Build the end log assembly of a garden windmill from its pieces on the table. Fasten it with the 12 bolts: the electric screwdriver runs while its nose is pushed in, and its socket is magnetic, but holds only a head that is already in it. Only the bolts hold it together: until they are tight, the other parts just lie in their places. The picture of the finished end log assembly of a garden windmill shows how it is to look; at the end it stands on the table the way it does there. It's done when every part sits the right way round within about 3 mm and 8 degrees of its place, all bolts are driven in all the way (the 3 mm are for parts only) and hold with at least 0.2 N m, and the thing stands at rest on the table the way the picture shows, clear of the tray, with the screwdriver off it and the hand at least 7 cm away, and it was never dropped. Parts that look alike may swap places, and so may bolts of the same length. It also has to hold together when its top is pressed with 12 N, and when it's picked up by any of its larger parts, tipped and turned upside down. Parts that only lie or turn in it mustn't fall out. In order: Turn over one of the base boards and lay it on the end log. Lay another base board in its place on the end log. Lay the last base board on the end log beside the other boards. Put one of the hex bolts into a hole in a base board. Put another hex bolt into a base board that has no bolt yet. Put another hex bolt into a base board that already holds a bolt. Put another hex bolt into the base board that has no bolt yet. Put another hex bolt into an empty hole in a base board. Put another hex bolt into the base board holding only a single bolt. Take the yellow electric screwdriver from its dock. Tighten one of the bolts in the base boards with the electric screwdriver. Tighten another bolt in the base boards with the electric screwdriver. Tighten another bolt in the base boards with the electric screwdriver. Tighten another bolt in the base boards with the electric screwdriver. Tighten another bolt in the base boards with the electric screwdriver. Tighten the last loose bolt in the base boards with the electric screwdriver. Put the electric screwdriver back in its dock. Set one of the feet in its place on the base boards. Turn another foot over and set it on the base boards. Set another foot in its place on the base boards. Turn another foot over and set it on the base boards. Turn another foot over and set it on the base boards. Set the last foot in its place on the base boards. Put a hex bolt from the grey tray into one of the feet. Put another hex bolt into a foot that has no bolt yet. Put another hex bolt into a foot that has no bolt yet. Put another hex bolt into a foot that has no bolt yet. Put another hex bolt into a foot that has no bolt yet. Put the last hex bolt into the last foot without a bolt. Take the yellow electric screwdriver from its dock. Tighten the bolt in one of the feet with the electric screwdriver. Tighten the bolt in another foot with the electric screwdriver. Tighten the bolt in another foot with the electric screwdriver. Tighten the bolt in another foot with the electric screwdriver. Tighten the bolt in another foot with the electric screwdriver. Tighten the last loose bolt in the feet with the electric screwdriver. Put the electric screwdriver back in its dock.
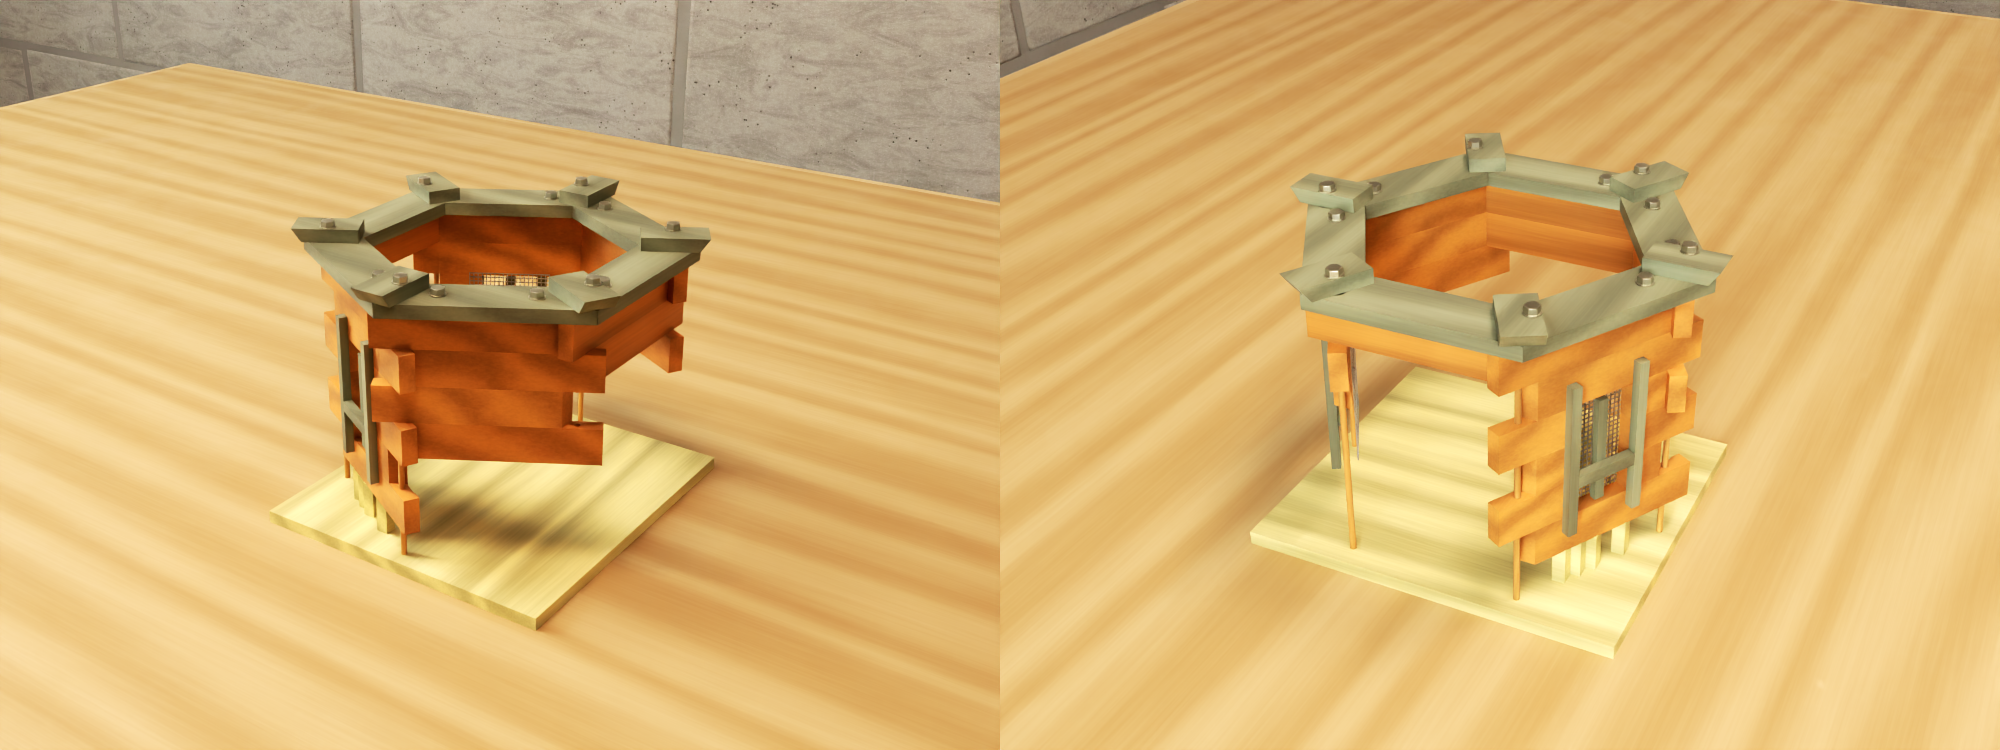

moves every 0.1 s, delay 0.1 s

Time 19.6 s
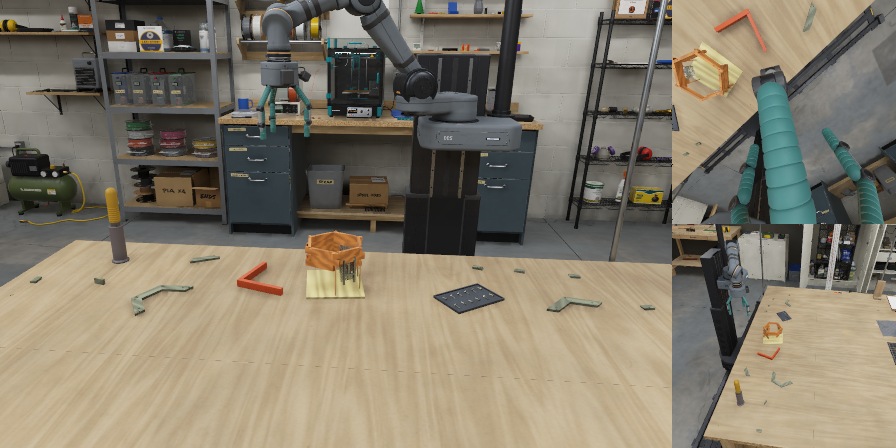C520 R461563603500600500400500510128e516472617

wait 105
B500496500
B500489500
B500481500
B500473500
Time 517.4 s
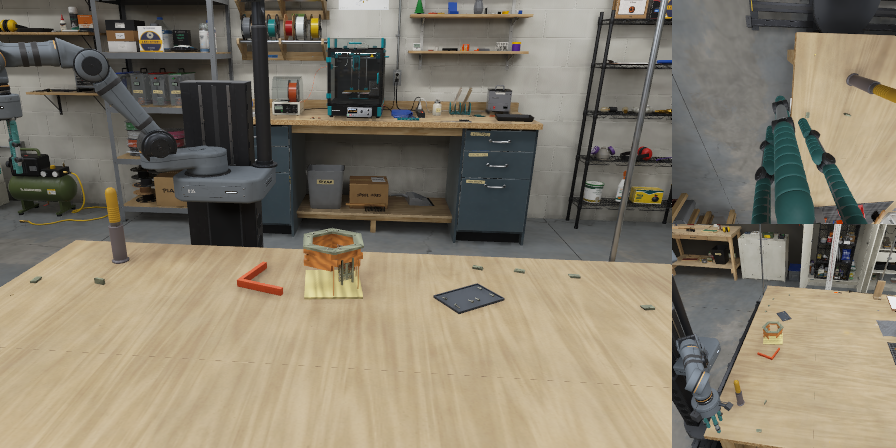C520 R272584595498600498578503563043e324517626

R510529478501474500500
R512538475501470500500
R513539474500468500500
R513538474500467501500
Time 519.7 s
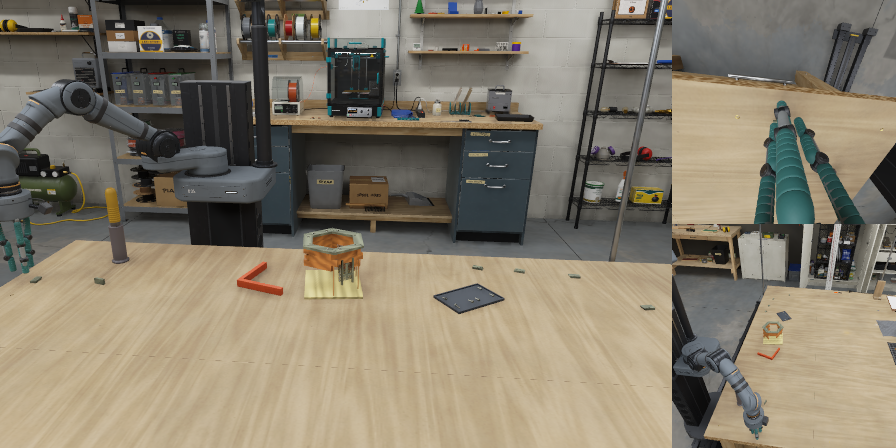C520 R291642557500600499430500572032e323537596

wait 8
R501500500500508500500
R502501500500518500500
R504502501500528500500
R505502502500536500500
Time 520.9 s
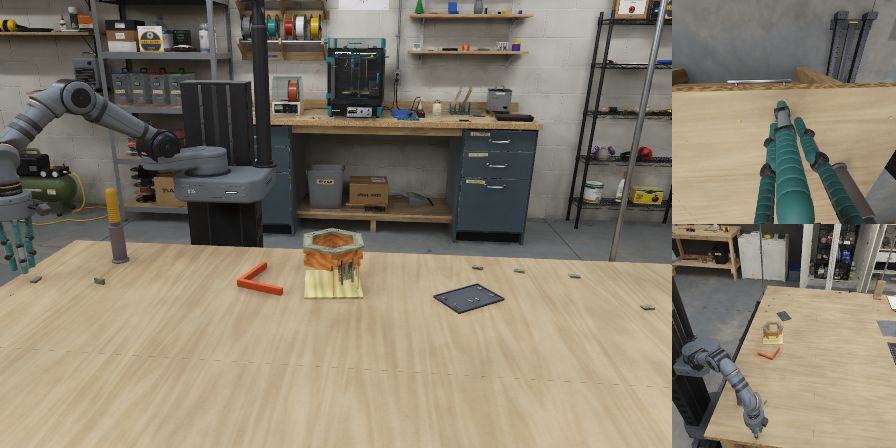C520 R292642557500600499444501583032e323536596

R506502502500541500500
R507503502500544500500
R507504501500545500500e503499499
R507503501500545500500
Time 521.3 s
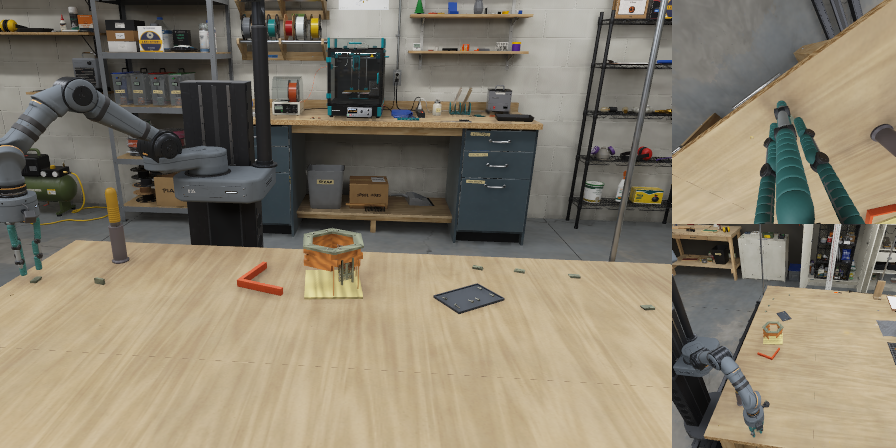C520 R295643558500600499504501600032e325535595

R506503502500545500500
R507503501500545500500
R506503501500542500500
R505503502500537500500
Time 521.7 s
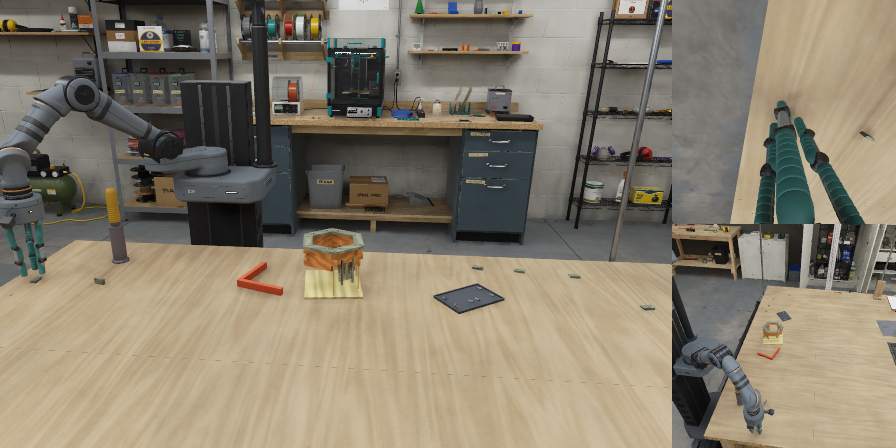C520 R298645558500600499566501575032e327534594

R504506502500527500500
R503510501500516500500
R502508500501507500500
hold
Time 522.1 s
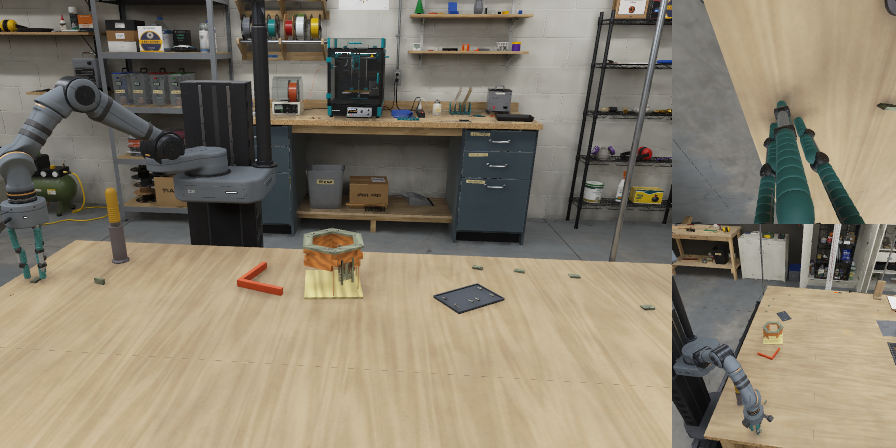C520 R299648559500600499588501548032e328534593

R500500500500500500500
hold
hold
R500501500
R500502500
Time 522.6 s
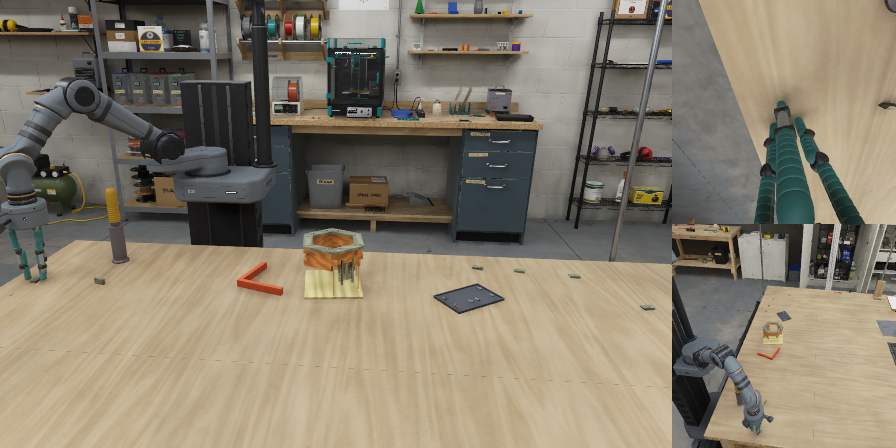C520 R299648559500600500588500547032e328535592

R500503500
R500503499
R500502500
R500500500
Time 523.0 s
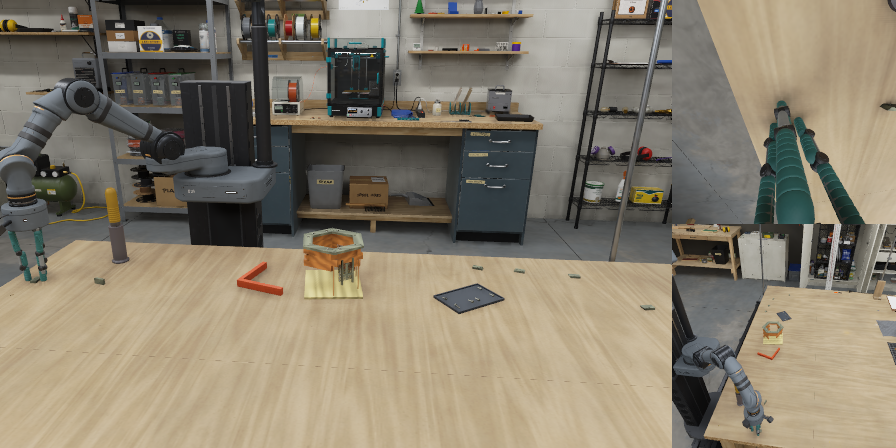C520 R299649559500600500588500547032e328536592

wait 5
R500500500500500500483
hold
hold
hold
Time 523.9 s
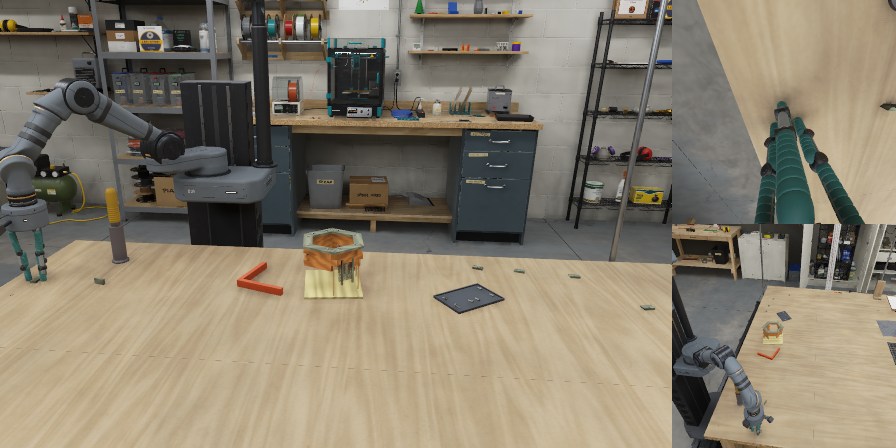C520 R299649559500600500588500547026e328536592

hold
hold
R500500500500500500494
hold
hold
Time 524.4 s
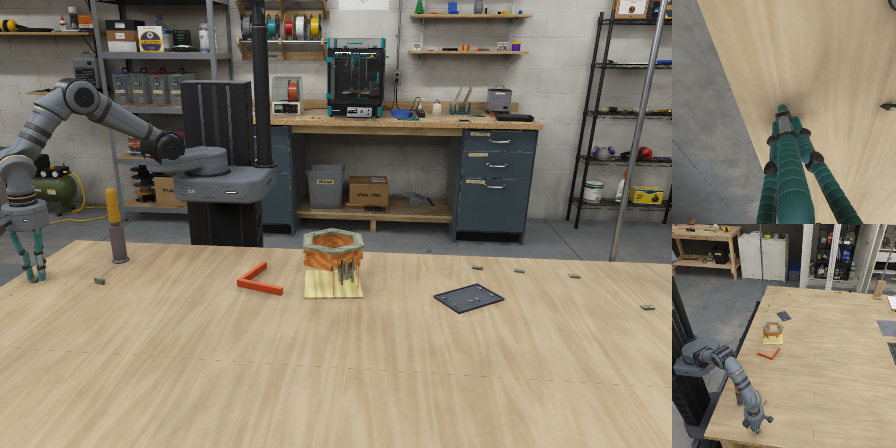C520 R299649559500600500588500547019e328536592

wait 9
R500497500
R500488500
R500478500
R500468501
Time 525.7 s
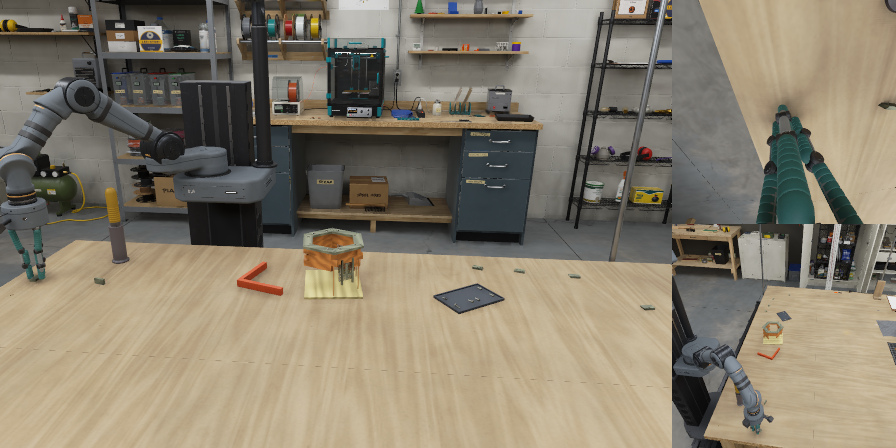C520 R299647559500600500588501547019e328534593

R500462501
R499460501
R499461500
R499466500
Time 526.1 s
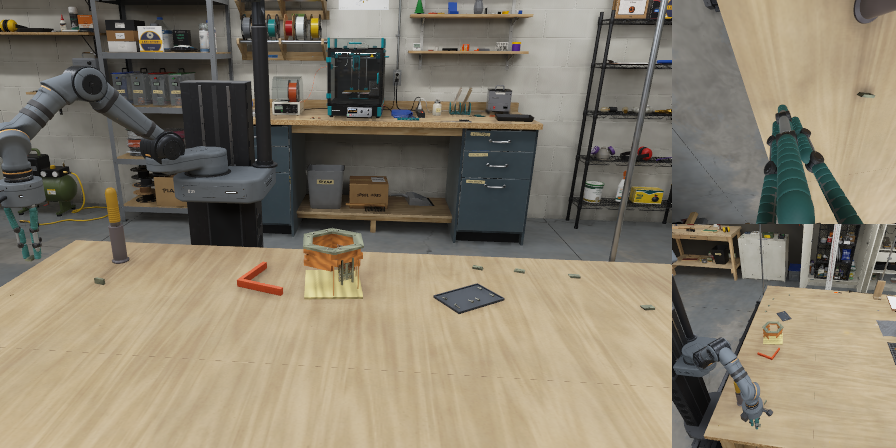C520 R299631559499600499588501547019e332527598

R500472499
R500480499
R500487499
R500494500
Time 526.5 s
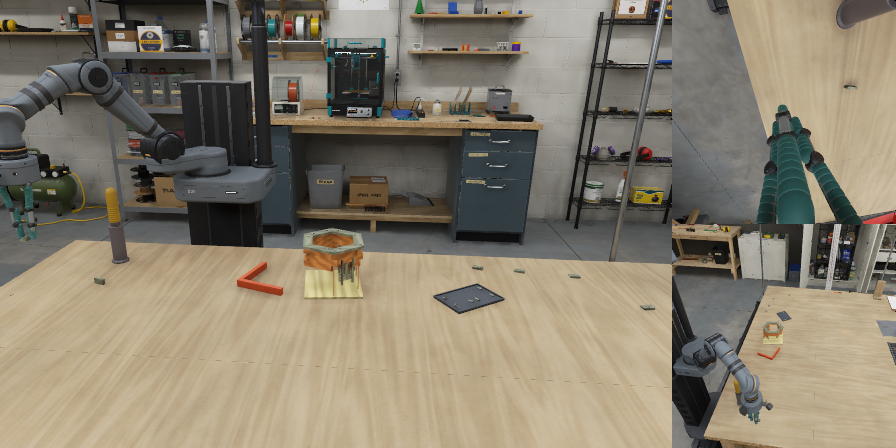C520 R299619559500600500588501547019e335523601

R500498500
hold
hold
B500501500
B500509500
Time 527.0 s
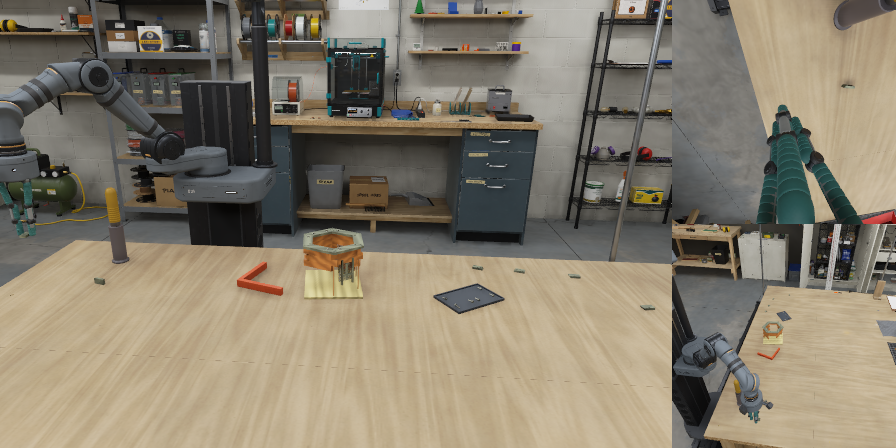C520 R299617559500600500588500548019e335523601

B500522500
B500538500
B500550500
B500556500
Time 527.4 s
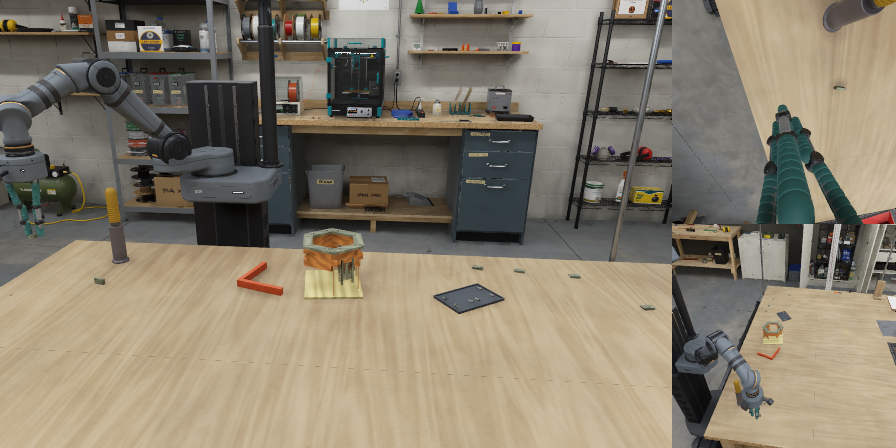C520 R307617558500600500588500547019e343523600

B501555499
B501550499
B500540500
B500526500
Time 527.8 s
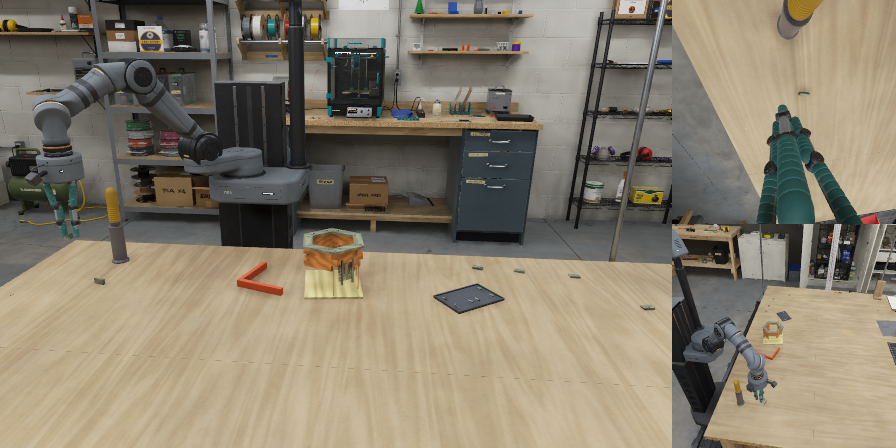C520 R331617555499600500588501547019e367523598

B500510500
hold
hold
hold
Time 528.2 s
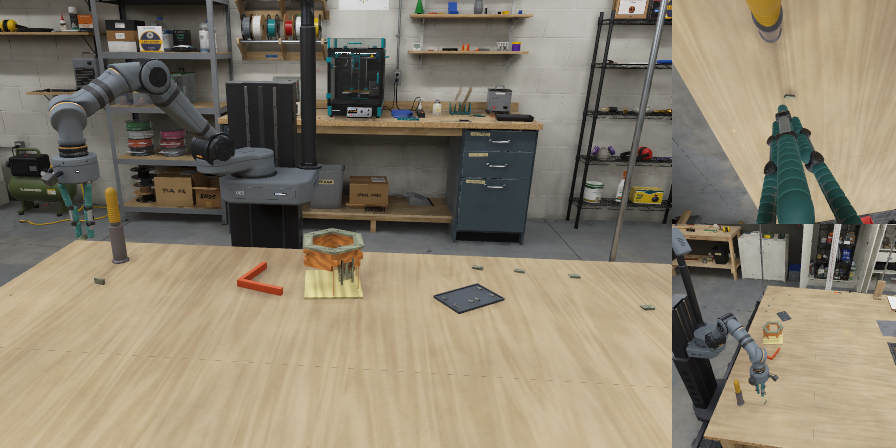C520 R338617555499600500588501547019e374523597

hold
hold
hold
hold
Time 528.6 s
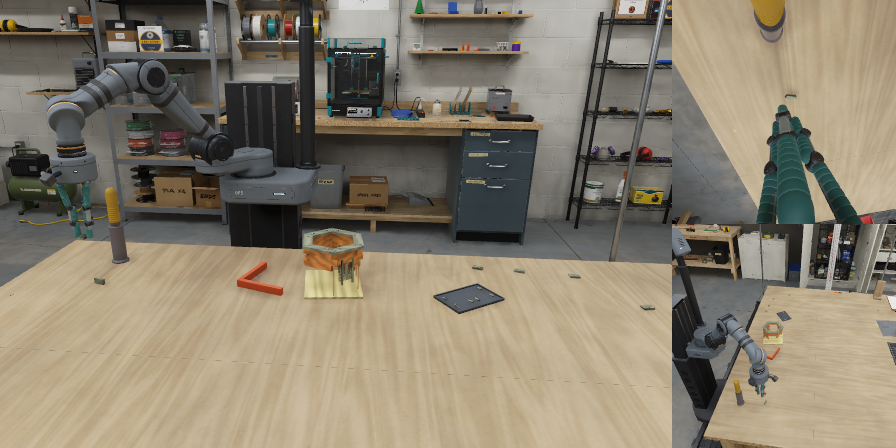C520 R338617555500600500588500547019e374523597

hold
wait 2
R502494499
R506485497500499500500
R517484492500496500500
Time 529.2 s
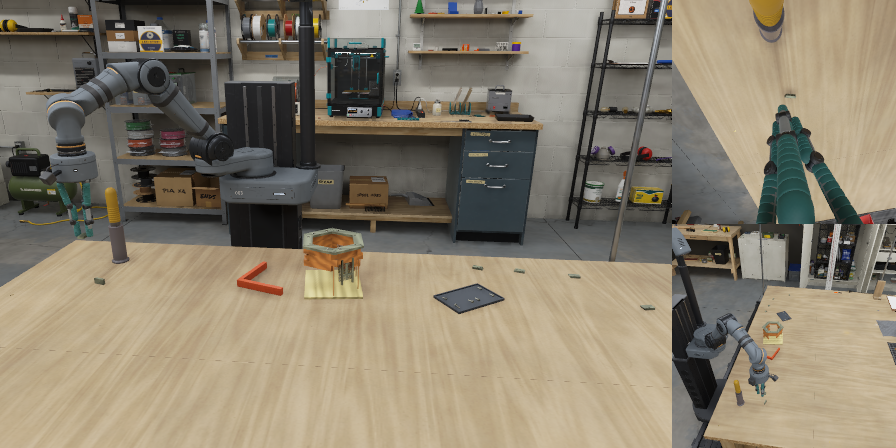C520 R338615555500600500588500547019e374523598

R530489486500493500500
R540495482501491500500
R544498482501490500500
R546498483500489500500
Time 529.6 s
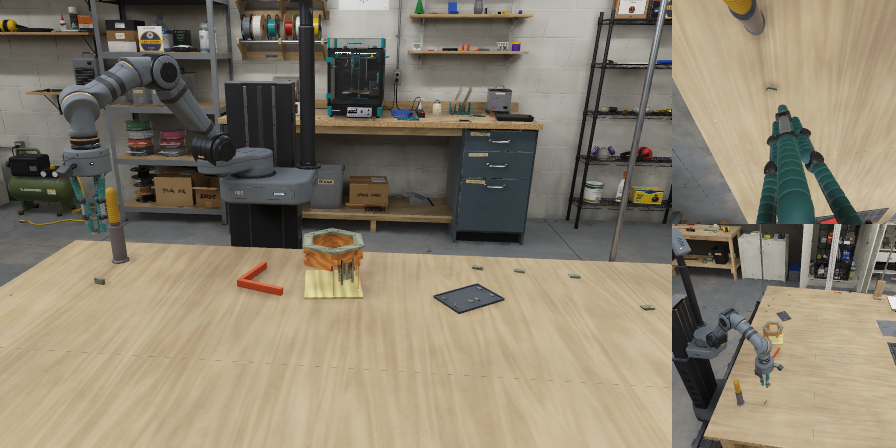C520 R352611548499600500582501557019e382520596

R547497485500489499500
R549497488500490499500
R549499489500490499500
R549499492500489500500
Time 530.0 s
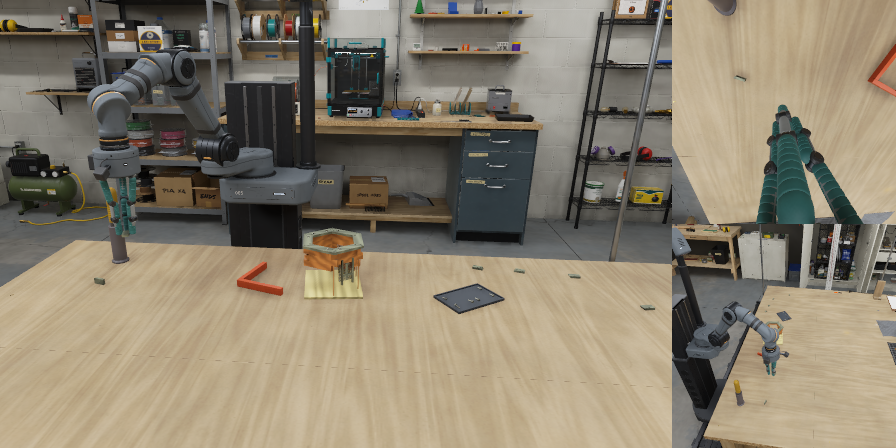C520 R373610542500600500572501569019e394517593

R549498494500489500500
R549498497500489500500
R549499499501489499500
R549499502501489499500
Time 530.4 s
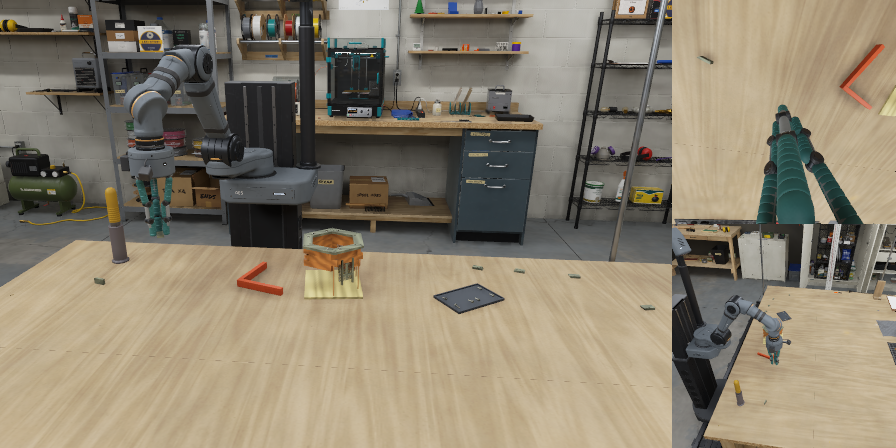C520 R394609540499600499559501580019e405515593

R549499504500490500500
R549499506500490500500e521495507
R550499506500489499500
R550498507500489499500
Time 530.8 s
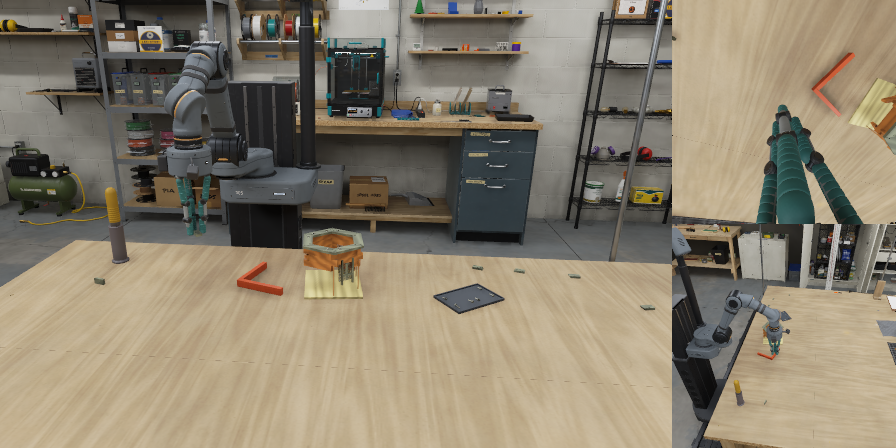C520 R416609541499600500546501589019e416512595

R550498509500490499500
R549498513501489500500
R547498516501489500500
R547499516500490499500
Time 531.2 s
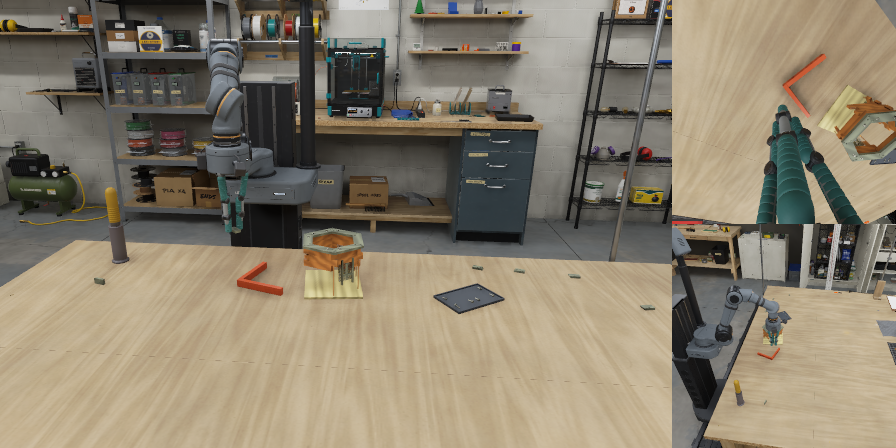C520 R438608545499600500530501595019e426511598

R548499517500489499500
R547499518501489500500
R545498520501489500500
R543499520500490499500
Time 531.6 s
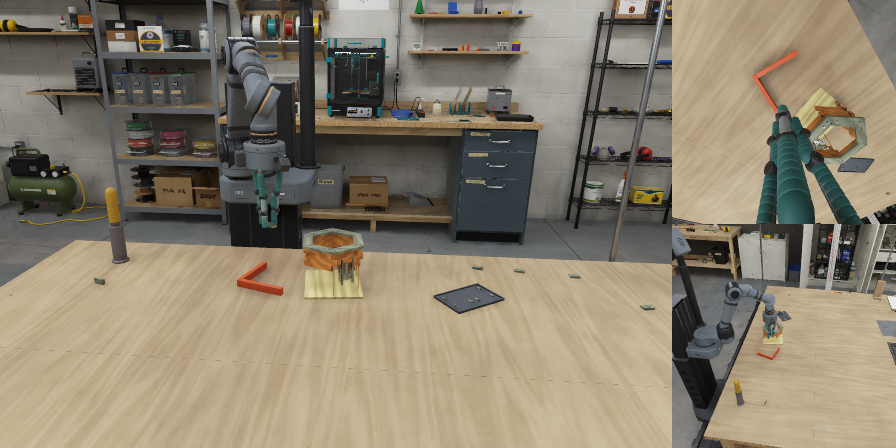C520 R458608553499600500514500599019e436510602

R541501520500490499500
R535506517500491500500
R528510513500493500500
R518513508501496499500
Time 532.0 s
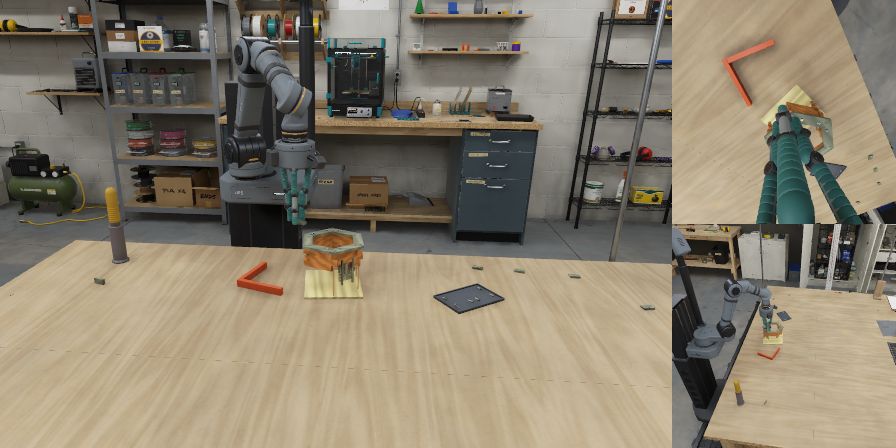C520 R475609561499600499500501600019e444509605

R507514503501498499500
R501510501
R499504500
hold
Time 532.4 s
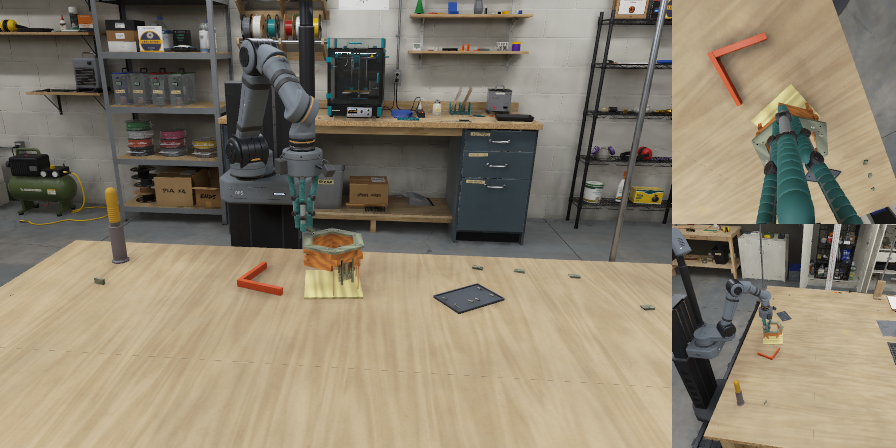C520 R478614562500600500497500600019e448510603

R500500500
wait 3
R500501500
R500503499
R499503499
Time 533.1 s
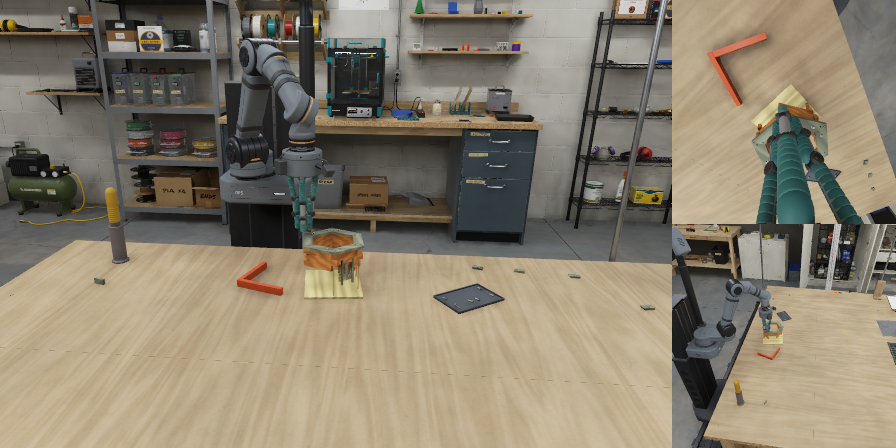C520 R478614562500600500498500600019e448510603

R499502500
R499502500
R500502500500499501500
hold
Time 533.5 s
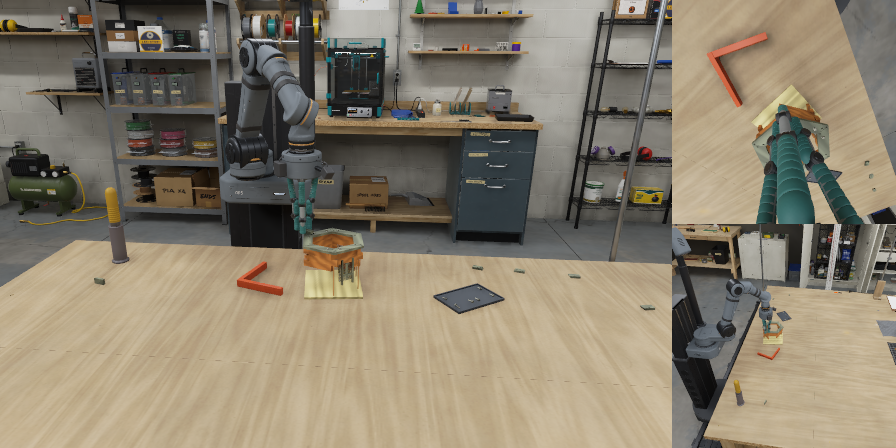C520 R478616562500600500497500600019e448511602

R501501500500500500500
R500501500
R499502500
hold
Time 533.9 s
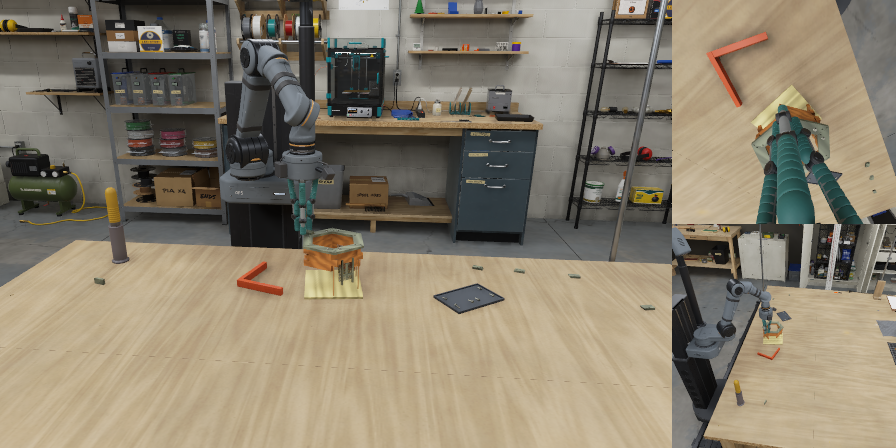C520 R478616562500600500497500600019e449511602

R500502500
hold
R500502500
hold
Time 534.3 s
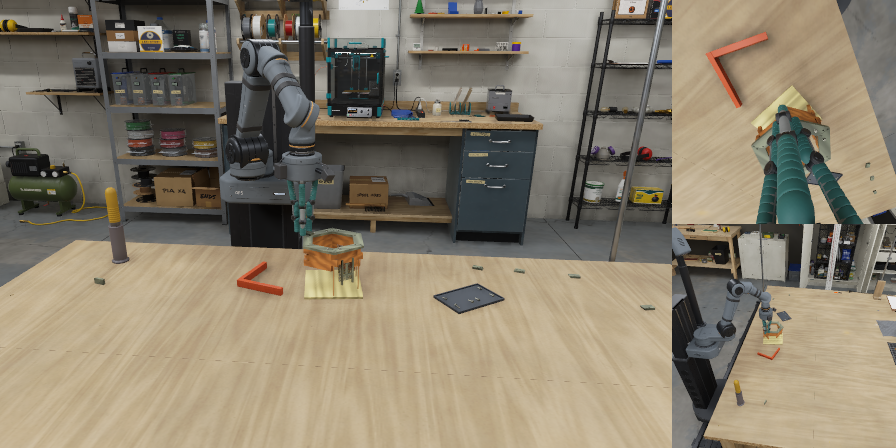C520 R478617562500600500497500600019e449511602

R499502500
hold
hold
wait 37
R500501500500500501514
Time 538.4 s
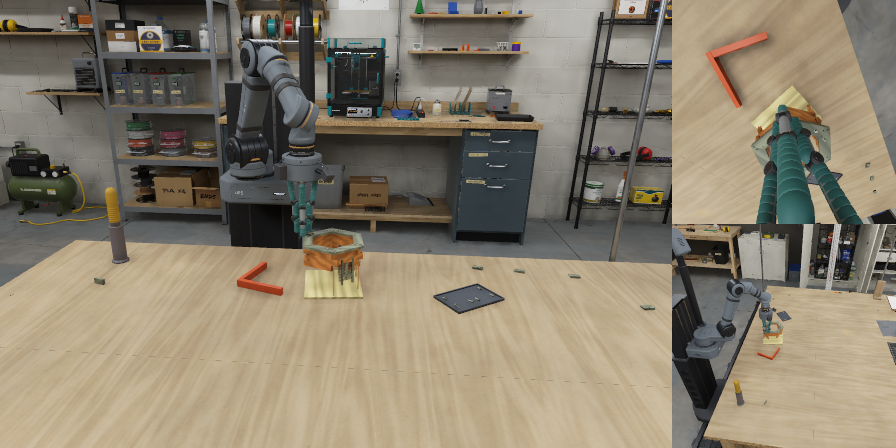C520 R478617562500600500497500600019e449511601

R500501500500500500510
hold
hold
hold
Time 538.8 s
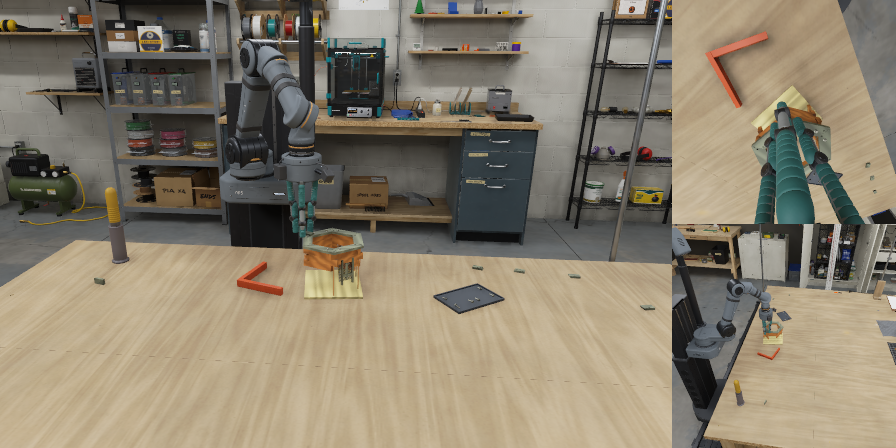C520 R478617562500600500497500600029e449511601

R500499500
R500497500
R500494500
R500491500500500500503
R498487499
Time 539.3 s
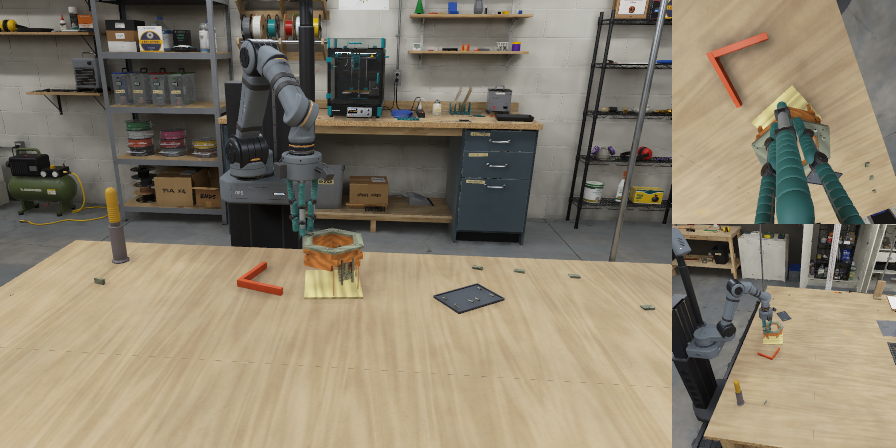C520 R478616562500600500497500600029e448511602

R495482498
R485483492501498501500
R472489484501494501500
R461496479500492500500
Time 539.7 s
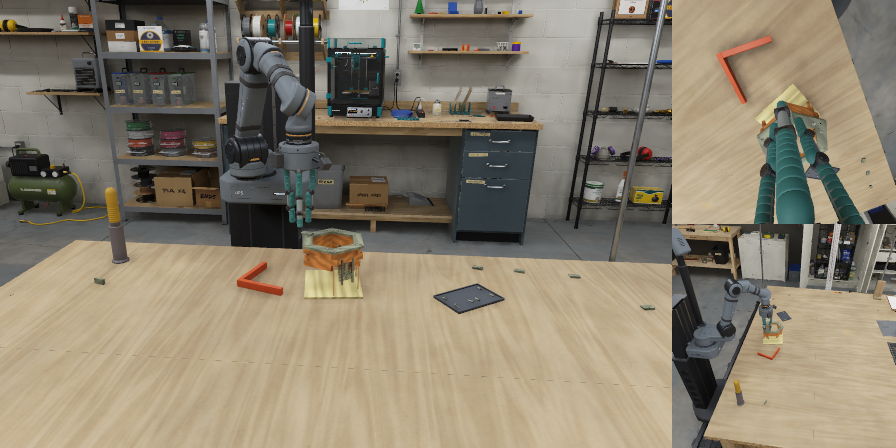C520 R475609560499600500496500600032e445510604

R457499477500492499500
R456503478500492500500
R455508479500491500500
R454511481500491500500
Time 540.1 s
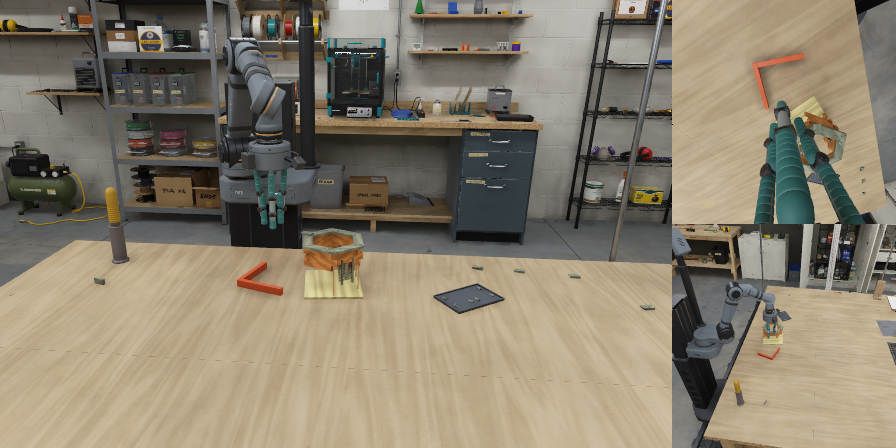C520 R457608551500600500484500599032e436510600

R454511482499492500500
R454511484499492500500
R454512484499491501500
R453513486500491501500
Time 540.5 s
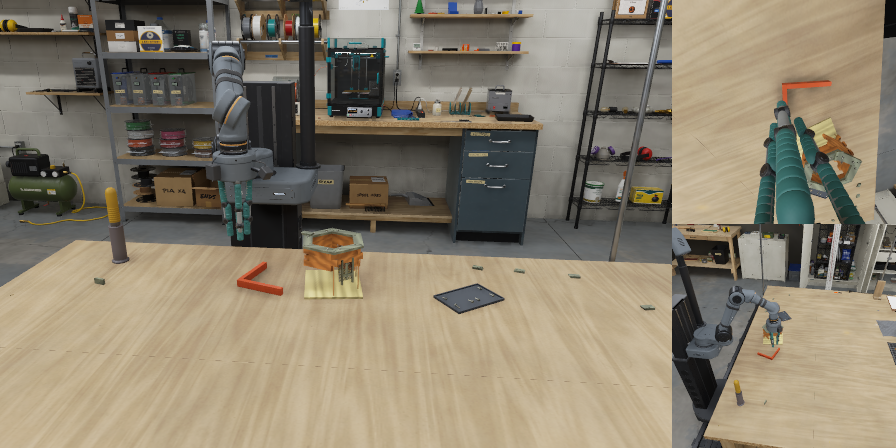C520 R437613544500600500471500596032e426512595

R453513489500491500500
R453512492499492500500
R453512493499492500500e471508493
R453513494499491500500
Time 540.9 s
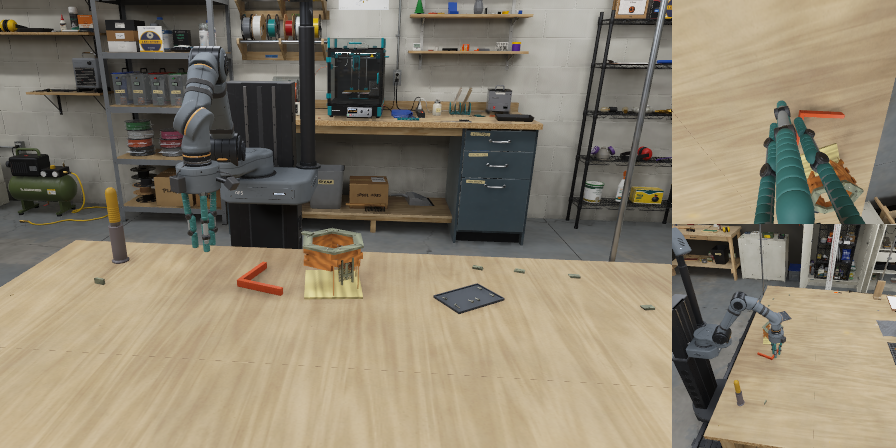C520 R416619539500600500458500591032e416516590

R453515495500491500500
R453514496500492500500
R453513497499492500500
R453513499499491501500
